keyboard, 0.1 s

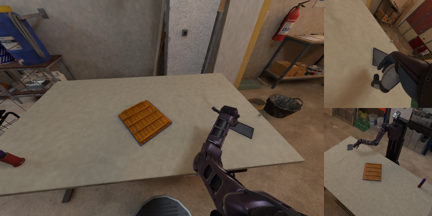R 393 572 407, -2 100 -1, 89 2 45, 6, tips 14 26 90, 15 53 91, 5 37 62, -8 34 55, -18 33 50. Base. Head -5 45. Camera 631, 0 71 70, 100 0 0

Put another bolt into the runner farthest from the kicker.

> d14 s3 i2 e4 j1
